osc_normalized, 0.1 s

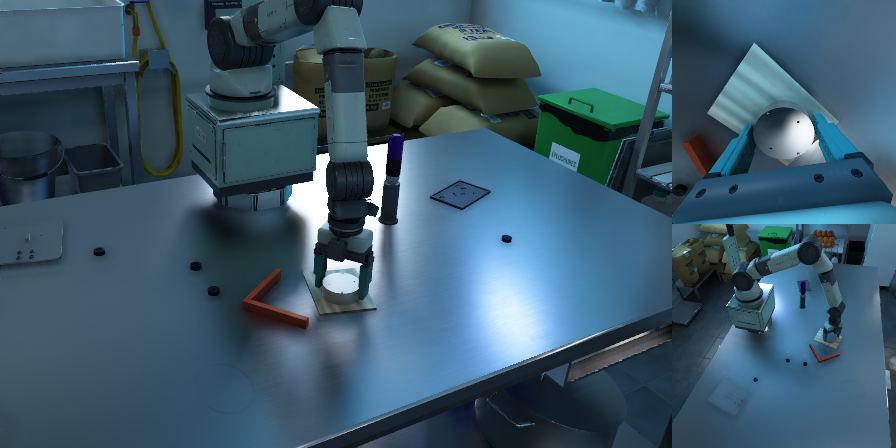R 497 -35 27, 0 0 -100, 80 60 0, 80. Camera 1450 -645 749, -75 47 -46, 50 86 6

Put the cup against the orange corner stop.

[0.000, 0.000, 0.000, 0.000, 0.000, 0.000, -1.00]
